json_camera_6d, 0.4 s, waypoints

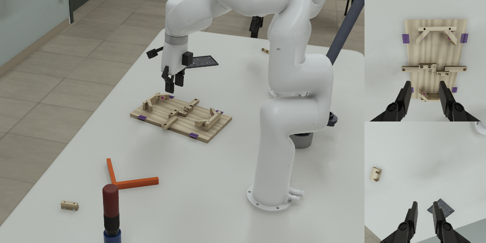R 311 -408 2141, -21 90 38, -40 27 -88, 29. L -26 -129 1679, -5 86 51, 51 -42 75, 52. Camera 896, 4 -86 -51
{"right": {"position": [0.311, -0.408, 2.141], "rotation": [0.894, 0.332, -0.302, -0.398, 0.274, -0.876], "gripper": 0.029}, "left": {"position": [-0.026, -0.129, 1.679], "rotation": [-0.858, -0.297, 0.418, 0.511, -0.420, 0.750], "gripper": 0.052}}

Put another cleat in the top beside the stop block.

{"right": {"position": [0.396, -0.390, 2.284], "rotation": [0.608, 0.424, -0.671, -0.746, 0.015, -0.666], "gripper": 0.029}, "left": {"position": [-0.026, -0.129, 1.679], "rotation": [-0.858, -0.296, 0.419, 0.511, -0.419, 0.751], "gripper": 0.052}}
